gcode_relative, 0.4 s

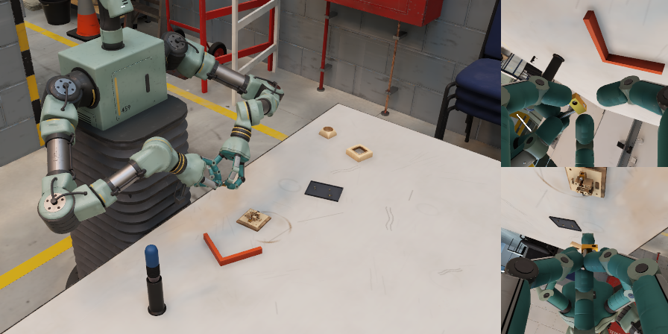R 445 -16 178, 24 72 -65, -93 36 5, 1, tips 0 -9 144, 7 4 143, -7 4 144. L 451 11 148, 22 -73 -64, 25 68 -69, 26, tips 0 21 132, 19 -10 132, -19 -10 133. Base. Camera 1406 -1093 1204, -51 65 -56, 78 62 2

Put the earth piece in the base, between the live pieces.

T1 G91 G1 X0.0 Y0.0 Z0.0 A0.0 B0.0 C0.0 S0.0
T2 G91 G1 X-5.5 Y19.1 Z16.2 A0.0 B0.0 C0.0 S26.1
